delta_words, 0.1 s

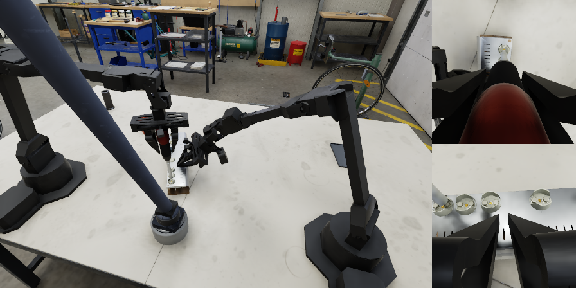R -119 519 567, -70 71 -9, -13 0 99, 8. L -145 400 503, 2 100 -2, -99 2 -14, 35. Camera 571, 0 60 80, 100 -1 0

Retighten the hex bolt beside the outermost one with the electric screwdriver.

R right 0 close 1 L down 2 close 11
